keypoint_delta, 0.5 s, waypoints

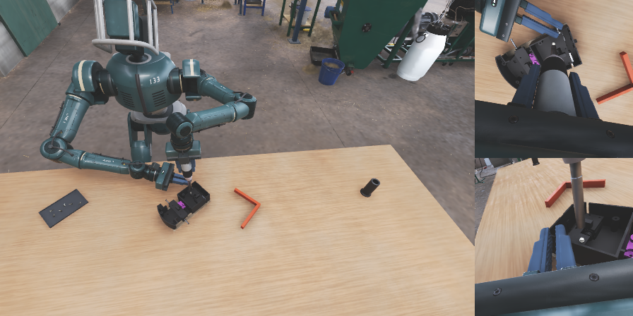R -158 796 548, 97 21 -9, -10 0 -100, 7. L -144 660 512, 0 100 0, 99 0 15, 37. Base. Camera 863, 5 75 65, 100 -6 0

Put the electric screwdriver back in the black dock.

R500501500500502504499502495 L500499500465500495535500505 B500500500
